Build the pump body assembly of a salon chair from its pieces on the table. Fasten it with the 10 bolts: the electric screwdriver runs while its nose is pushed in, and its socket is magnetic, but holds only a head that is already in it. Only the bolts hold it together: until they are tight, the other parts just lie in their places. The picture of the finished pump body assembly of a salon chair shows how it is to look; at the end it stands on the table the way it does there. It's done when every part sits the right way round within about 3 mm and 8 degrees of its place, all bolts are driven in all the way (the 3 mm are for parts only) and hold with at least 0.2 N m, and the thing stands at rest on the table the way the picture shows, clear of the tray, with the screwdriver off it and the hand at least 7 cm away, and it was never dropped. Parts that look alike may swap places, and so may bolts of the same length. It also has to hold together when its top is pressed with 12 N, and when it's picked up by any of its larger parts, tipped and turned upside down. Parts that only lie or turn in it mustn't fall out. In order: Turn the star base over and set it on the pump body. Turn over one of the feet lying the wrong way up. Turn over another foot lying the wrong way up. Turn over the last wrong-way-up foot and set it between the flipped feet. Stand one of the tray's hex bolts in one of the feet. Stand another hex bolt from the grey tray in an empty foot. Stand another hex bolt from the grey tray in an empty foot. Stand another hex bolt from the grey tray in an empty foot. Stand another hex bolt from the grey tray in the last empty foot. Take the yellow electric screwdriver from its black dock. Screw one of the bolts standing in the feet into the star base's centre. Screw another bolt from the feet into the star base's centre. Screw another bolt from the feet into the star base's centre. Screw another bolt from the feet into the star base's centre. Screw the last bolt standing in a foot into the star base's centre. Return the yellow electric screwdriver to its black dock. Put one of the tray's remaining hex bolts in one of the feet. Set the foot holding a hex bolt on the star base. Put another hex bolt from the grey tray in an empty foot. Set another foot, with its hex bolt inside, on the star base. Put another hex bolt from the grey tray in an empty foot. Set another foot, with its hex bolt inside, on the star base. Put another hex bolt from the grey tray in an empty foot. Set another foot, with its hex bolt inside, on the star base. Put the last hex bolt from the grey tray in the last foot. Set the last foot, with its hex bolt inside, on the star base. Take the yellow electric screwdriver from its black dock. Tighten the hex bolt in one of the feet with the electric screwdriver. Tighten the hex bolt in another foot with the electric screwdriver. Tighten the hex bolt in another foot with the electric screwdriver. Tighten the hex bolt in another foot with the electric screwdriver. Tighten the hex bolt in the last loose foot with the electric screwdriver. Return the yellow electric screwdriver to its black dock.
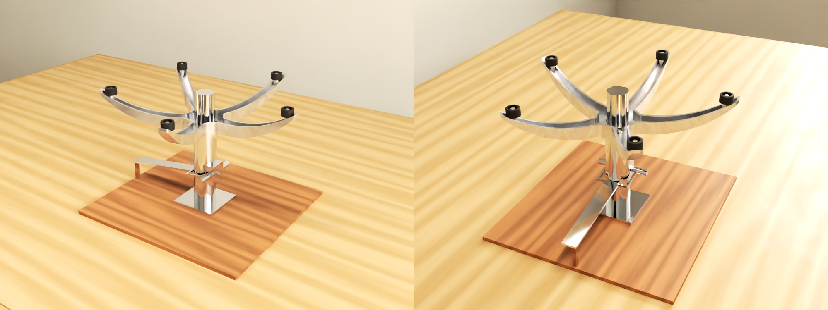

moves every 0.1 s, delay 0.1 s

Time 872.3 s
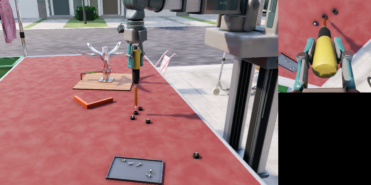C522 R498559482499600501576500566034e518506496

hold
hold
hold
hold
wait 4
